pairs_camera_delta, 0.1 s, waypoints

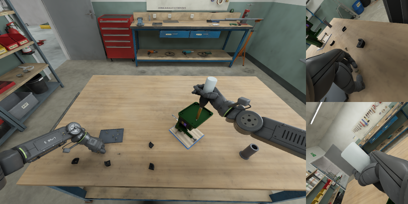R 171 -51 482, -94 -26 23, 34 -67 66, 0, tips 15 44 98, 17 47 104, 4 37 100, -11 45 104, -24 61 92. L -304 287 681, 0 72 69, -99 -12 12, 11, tips 14 -23 91, 15 -56 91, 5 -36 62, -8 -34 55, -18 -33 50. Base. Camera 677, 0 -72 -69

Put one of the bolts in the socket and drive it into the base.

R: position x=+0 y=+0 z=+0 rotation rx=+0.4 ry=-0.2 rz=-0.1 thumb thumb_x=+8 thumb_y=+28 thumb_z=-23 index index_x=-1 index_y=-28 index_z=-17 middle middle_x=+0 middle_y=+0 middle_z=-1 ring ring_x=+1 ring_y=-4 ring_z=-2 little little_x=+0 little_y=+0 little_z=+0 | L: position x=+0 y=+0 z=+0 rotation rx=+0.1 ry=-0.5 rz=-0.4 grip=-1 thumb thumb_x=+0 thumb_y=-2 thumb_z=+0 index index_x=+0 index_y=+2 index_z=+0 middle middle_x=+0 middle_y=+0 middle_z=-1 ring ring_x=+0 ring_y=+0 ring_z=-1 little little_x=+0 little_y=+0 little_z=-1 | base forward=+0 left=+0 turn_left=+0.0
